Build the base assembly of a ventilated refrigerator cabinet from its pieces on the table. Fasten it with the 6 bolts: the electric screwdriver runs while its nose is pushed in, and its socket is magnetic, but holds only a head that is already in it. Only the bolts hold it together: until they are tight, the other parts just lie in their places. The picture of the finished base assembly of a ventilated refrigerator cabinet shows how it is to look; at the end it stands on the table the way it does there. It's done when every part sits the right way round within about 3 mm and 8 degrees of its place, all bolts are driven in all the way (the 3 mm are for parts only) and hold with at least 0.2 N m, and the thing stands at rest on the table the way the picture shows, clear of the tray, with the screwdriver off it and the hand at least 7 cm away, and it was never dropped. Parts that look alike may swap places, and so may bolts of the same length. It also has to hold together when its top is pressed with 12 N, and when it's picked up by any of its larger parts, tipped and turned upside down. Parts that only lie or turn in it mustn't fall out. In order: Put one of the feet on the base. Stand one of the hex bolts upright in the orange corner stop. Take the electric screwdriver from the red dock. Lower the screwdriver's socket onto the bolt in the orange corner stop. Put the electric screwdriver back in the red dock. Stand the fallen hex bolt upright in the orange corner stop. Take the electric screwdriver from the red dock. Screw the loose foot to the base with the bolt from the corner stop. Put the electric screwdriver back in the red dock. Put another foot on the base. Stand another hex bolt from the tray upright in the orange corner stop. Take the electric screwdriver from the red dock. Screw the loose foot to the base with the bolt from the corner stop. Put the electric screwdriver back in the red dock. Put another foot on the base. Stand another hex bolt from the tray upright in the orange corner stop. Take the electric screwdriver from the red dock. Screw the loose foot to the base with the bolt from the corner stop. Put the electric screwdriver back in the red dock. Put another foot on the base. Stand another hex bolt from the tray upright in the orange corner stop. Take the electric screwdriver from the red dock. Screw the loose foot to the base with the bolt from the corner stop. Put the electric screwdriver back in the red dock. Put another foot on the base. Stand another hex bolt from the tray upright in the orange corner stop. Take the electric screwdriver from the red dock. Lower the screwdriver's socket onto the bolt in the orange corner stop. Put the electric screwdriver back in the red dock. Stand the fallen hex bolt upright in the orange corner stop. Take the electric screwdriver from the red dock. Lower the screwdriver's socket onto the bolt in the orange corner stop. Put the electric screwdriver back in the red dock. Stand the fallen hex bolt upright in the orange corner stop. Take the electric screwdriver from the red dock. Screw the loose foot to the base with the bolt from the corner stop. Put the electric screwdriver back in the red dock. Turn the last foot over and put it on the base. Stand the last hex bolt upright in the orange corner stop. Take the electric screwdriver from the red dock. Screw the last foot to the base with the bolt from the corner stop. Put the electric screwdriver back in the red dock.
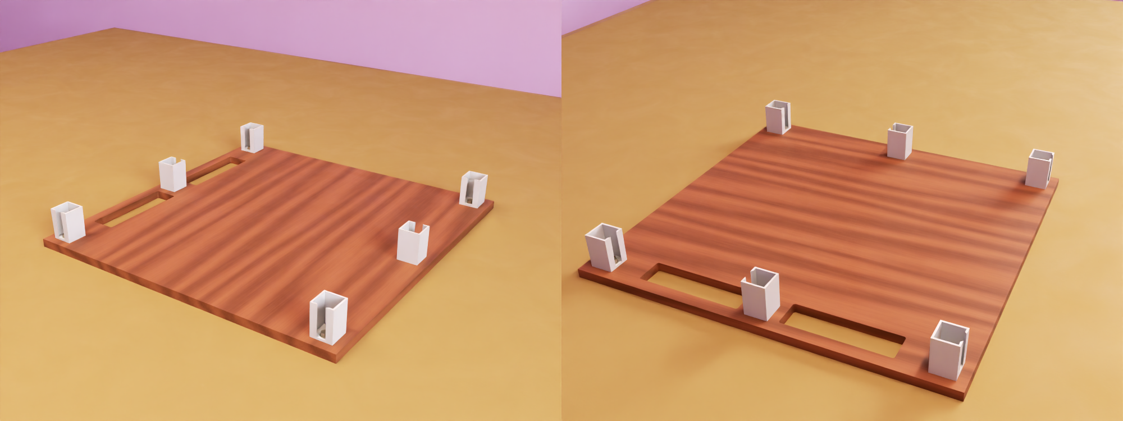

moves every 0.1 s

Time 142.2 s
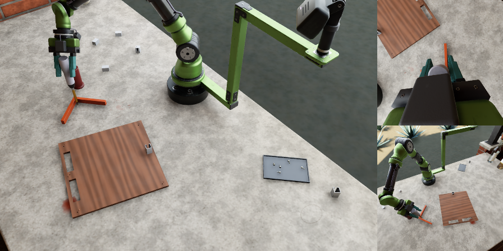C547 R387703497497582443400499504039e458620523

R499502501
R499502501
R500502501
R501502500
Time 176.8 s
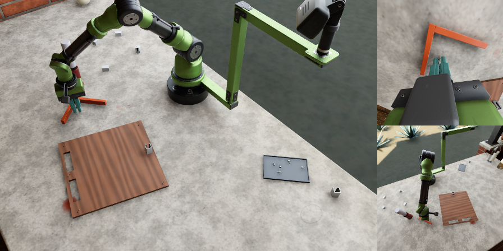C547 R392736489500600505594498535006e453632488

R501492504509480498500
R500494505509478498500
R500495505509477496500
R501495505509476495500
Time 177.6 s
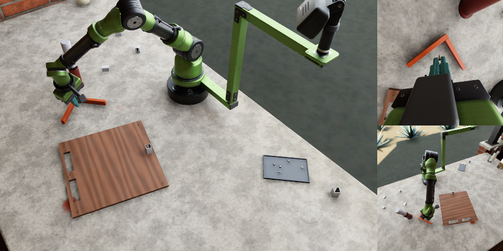C547 R392731493500594533548471583006e455633485

R499495505510477493500
R499495504509478493500
R499495504509478492500
R500495504510478492500
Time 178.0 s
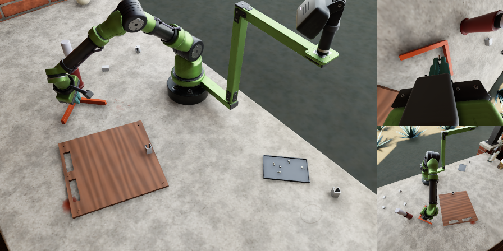C547 R391729495497589546514455588006e456634483

R499496505511478492500
R499496505511478491500
R499496504510479491500
R499497505511479491500
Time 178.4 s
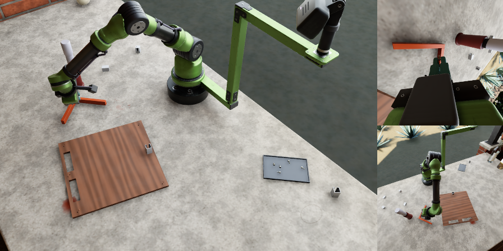C547 R391727497490581558479442579006e457635480

R498497505511479491500
R498496504511479491500
R497497504511479491500
R498498504512480490500
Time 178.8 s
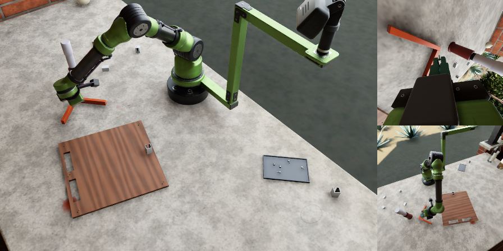C547 R390726499481572566448435556006e459635478

R498497504513480490500
R497497504513480490500
R497498504513481490500
R498499504513481490500
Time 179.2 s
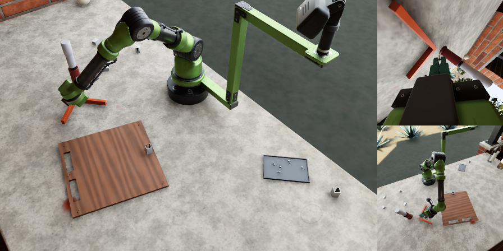C547 R389725501470562573426437524006e461637475

R498499504514481490500
R497499503514481490500
R498500503514482490500
R498500503515482490500
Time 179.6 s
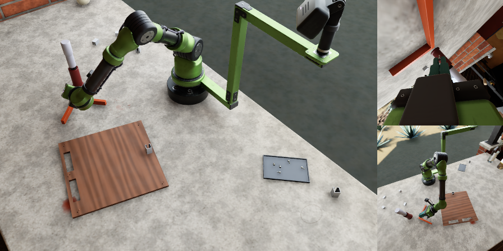C547 R388725502458552575415448488006e463638472

R497500503516482491500
R497500503516483491500
R498501503516484490500
R498501503517484490500
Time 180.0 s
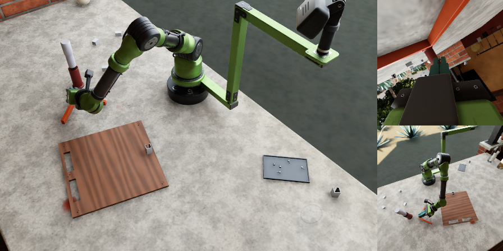C547 R387725503445540573417467456006e465640468

R498501503518484491500
R498502503518485492500
R498504502517488493500
R499507501515491494500
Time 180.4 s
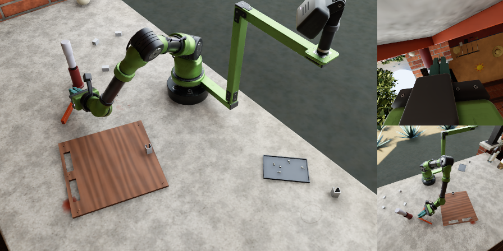C547 R386727504434528570426492434006e468645463

R499509502511493496500
R499510501507496497500
R500509500
R500507500
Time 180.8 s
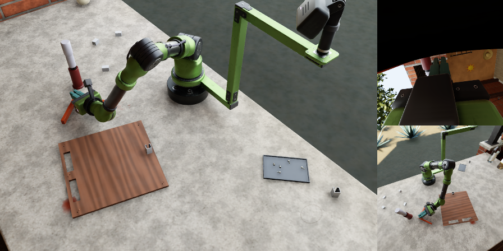C547 R386731505432524569429501430006e467651459

hold
R500501500500499500500
hold
hold
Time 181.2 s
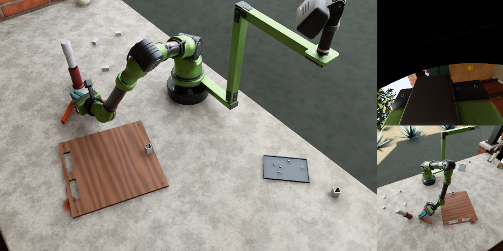C547 R386731505431524569429501429006e467652459

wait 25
R500502500
R500503500
R499505501
R499505501
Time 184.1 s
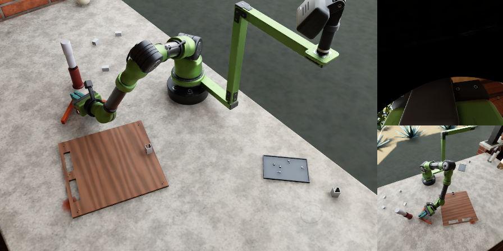C547 R386732505431524569429501429006e467653459

R499504502
R499502503
hold
hold
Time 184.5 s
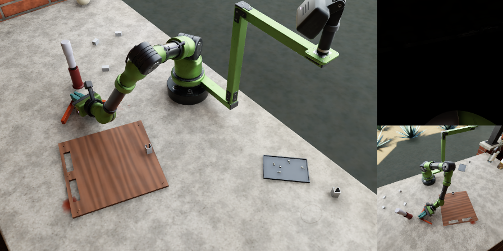C547 R385734506431524569429500429006e466654458

R499500501
R498500500
hold
hold
R499500500
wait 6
R499500500499500500514
